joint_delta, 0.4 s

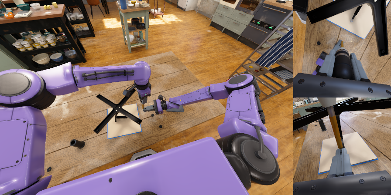R joints 90 52 40 105 50 -41 33, 428 -93 126, 17 95 -28, 99 -17 0, 1. L joints 110 3 73 89 -43 -90 30, 430 -81 268, 0 0 -100, 98 22 0, 35. Torso joints 807. Base. Camera 119 -20 751, 54 -15 -83, -27 -96 0

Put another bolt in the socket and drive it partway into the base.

R498501501499501497500499 L449517547504465454274490 B500500500
